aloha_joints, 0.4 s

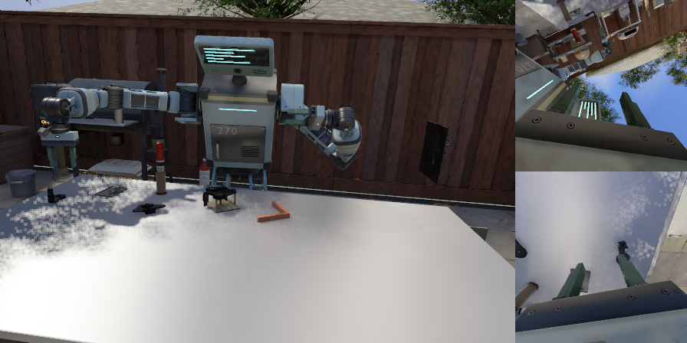R joints 133 68 -112 62 -81 86 -17, 516 -620 165, 0 0 -100, 17 -99 0, 60. L joints 57 45 -2 112 133 -74 99, 438 214 369, 0 -100 0, 82 0 58, 72. Torso joints 393. Base. Camera 1728 106 522, -96 0 -28, -2 100 5
[1.001, 0.793, -0.026, 1.950, 2.322, -1.286, 1.726, 0.65, 2.316, 1.183, -1.952, 1.076, -1.420, 1.494, -0.297, 0.55, 0.393, 0.000, 0.000, 0.000]

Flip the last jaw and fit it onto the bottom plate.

[1.000, 0.793, -0.025, 1.949, 2.323, -1.287, 1.725, 0.65, 2.317, 1.184, -1.952, 1.079, -1.421, 1.495, -0.295, 0.55, 0.393, -0.005, -0.042, 0.001]
